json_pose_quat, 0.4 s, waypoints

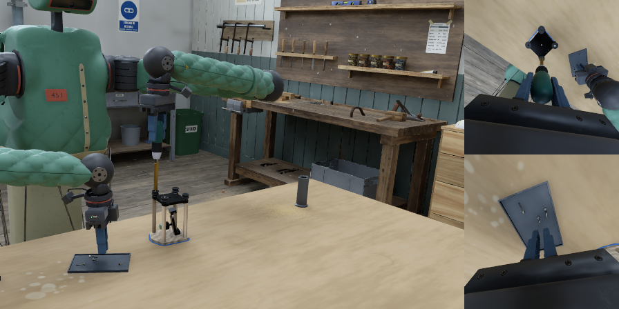R 640 -107 802, 4 5 -100, -80 60 -1, 9. L 563 96 1067, 0 -2 -100, 43 -90 1, 34. Camera 1699 -584 1344, -74 63 -24, 64 77 5
{"right": {"position": [0.640, -0.107, 0.802], "rotation": [0.031, -0.447, 0.894, 0.013], "gripper": 0.009}, "left": {"position": [0.563, 0.096, 1.067], "rotation": [0.008, 0.975, 0.223, -0.001], "gripper": 0.034}}

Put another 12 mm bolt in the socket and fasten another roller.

{"right": {"gripper": 0.019}, "left": {"position": [0.566, 0.095, 1.067], "rotation": [0.004, 0.997, 0.075, -0.004], "gripper": 0.024}}
